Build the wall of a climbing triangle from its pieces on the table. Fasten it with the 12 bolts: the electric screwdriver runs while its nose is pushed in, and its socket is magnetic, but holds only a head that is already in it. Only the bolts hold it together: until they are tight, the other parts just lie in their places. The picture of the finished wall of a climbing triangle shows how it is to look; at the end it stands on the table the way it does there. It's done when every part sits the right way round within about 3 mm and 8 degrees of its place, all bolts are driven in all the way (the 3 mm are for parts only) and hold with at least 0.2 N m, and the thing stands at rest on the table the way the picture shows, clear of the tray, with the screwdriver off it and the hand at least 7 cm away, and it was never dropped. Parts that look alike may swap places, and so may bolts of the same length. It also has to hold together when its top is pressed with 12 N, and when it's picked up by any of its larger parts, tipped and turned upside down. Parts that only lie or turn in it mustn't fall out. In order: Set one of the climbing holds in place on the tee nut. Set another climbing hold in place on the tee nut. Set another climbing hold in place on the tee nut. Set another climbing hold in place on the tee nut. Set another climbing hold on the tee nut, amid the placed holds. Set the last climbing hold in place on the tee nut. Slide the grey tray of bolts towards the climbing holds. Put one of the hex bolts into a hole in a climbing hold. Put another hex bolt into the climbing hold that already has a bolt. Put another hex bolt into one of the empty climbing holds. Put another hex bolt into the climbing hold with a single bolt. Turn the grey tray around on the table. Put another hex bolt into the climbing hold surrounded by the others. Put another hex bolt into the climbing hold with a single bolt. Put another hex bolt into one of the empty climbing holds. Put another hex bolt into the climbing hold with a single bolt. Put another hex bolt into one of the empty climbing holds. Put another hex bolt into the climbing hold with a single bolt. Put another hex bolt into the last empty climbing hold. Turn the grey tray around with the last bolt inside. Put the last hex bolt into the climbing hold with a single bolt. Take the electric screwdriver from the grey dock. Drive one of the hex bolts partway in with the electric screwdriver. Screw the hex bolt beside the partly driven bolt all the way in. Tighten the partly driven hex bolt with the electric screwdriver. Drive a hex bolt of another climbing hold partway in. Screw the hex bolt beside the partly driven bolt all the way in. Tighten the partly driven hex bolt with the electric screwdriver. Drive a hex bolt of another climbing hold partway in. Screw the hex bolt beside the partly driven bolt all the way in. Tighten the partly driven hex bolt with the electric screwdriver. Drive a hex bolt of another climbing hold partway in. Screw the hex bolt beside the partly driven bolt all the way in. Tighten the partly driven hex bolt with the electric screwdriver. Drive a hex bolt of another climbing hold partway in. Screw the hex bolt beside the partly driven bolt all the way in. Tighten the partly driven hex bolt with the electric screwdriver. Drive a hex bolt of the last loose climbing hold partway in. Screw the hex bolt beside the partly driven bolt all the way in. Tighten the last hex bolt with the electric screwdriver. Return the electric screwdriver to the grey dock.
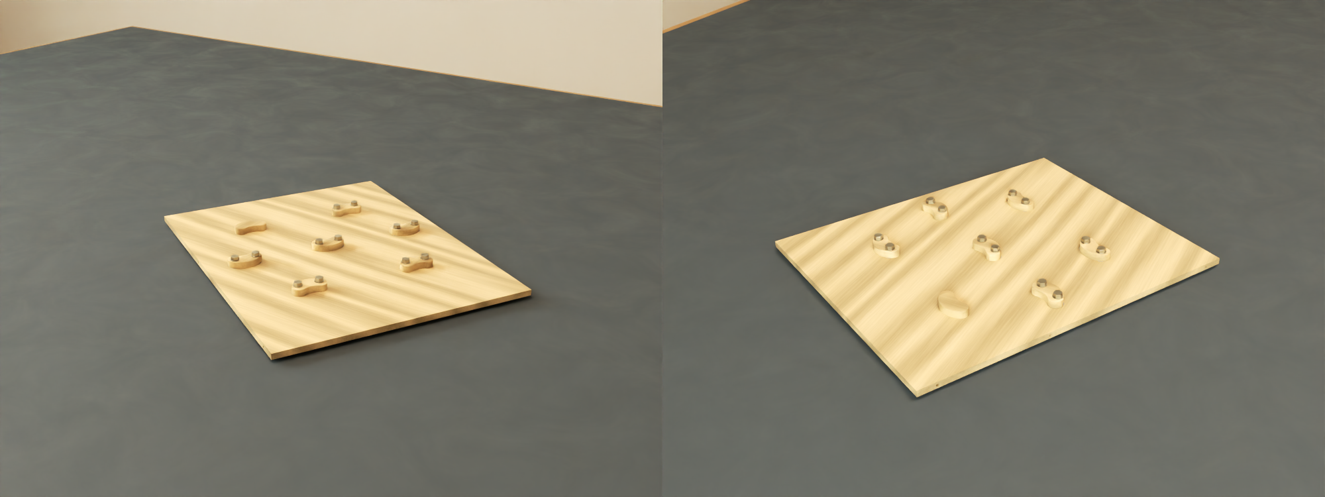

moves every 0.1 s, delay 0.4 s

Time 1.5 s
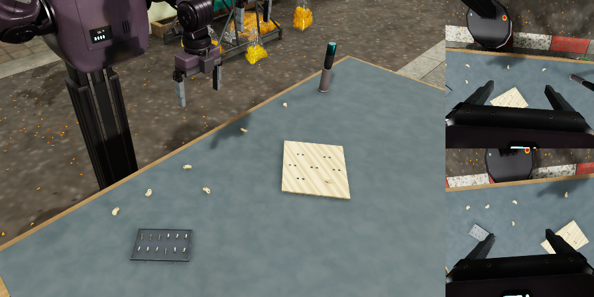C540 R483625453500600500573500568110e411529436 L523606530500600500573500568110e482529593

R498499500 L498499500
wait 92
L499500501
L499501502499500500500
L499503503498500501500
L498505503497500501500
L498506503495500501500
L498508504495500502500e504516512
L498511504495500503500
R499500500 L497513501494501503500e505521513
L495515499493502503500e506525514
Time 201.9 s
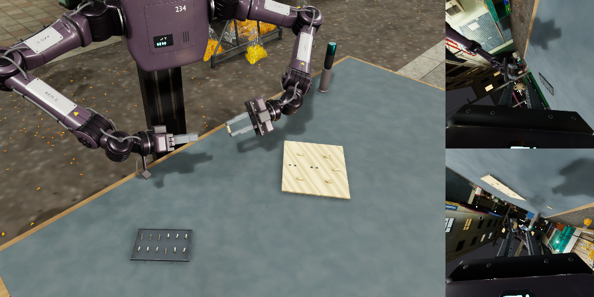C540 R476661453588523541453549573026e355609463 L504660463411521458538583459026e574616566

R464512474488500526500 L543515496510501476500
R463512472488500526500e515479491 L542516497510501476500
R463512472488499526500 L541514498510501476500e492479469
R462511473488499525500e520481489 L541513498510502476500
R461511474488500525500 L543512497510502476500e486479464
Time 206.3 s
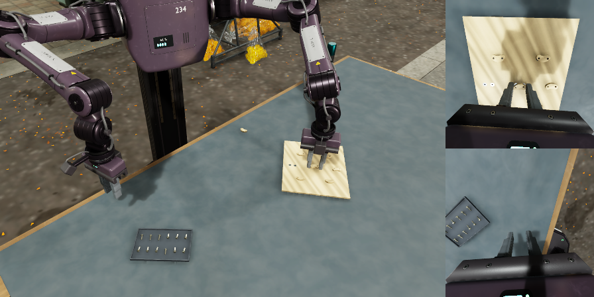C540 R424677414501600500418501557026e368582457 L571693457500600501597500475026e561594525

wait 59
L500500501499500500514
hold
hold
hold
hold
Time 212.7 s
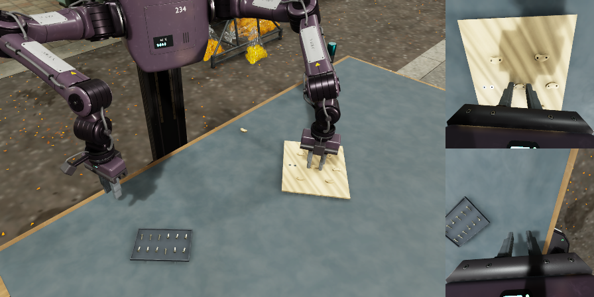C540 R424677414501600500418501557026e368582457 L571694457500600501596500471026e560594525

hold
L499498501
L499495502
L500490502
L500484502e497490497
L500480502
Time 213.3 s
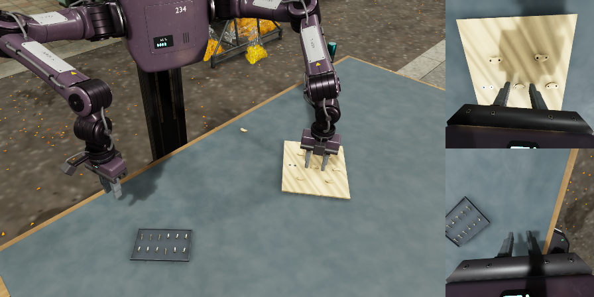C540 R424677414501600500418501557026e368582457 L571694457500600500596500471040e561594525

L500484501
L500490501
hold
L500498502
L500499502
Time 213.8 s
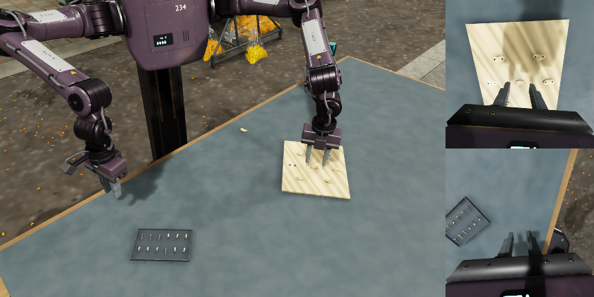C540 R424677414501600500418501557026e368581457 L571687457500600500596500471040e561590526

hold
hold
hold
hold
hold
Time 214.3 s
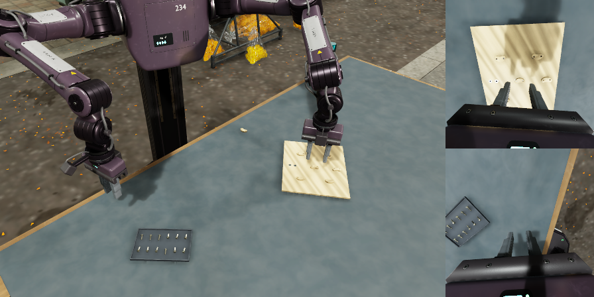C540 R424677414501600500418501557026e368581457 L571685457500600500596500471040e562589527

hold
B500501505
B499504519
B498507537
L502500503500500500500 B498510551
B498512560
B497513562
B497512558
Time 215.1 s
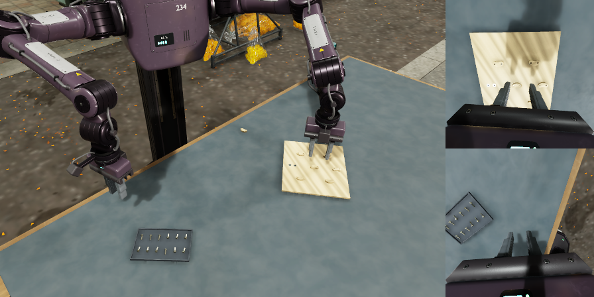C540 R433677414501600500415501552026e375581454 L578685465500600501597500476040e565589534

B498510548
B499506534
B499503516
L498499499
hold
